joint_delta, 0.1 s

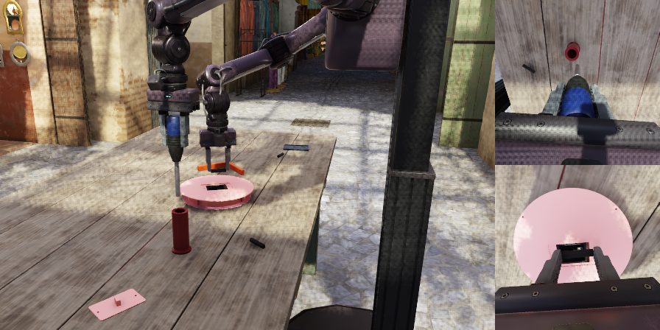R joints 58 10 -83 66 -76 -29 23, 464 -11 856, -1 0 -100, -89 -46 1, 48. L joints 100 66 -111 104 -77 1 33, 447 344 1027, 0 0 -100, 100 -8 0, 37. Torso joints 861. Base. Camera 33 1244 1273, 25 -92 -30, -97 -26 1

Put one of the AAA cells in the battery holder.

R499504501503502501498494 L501497501502497500504463 B500522500
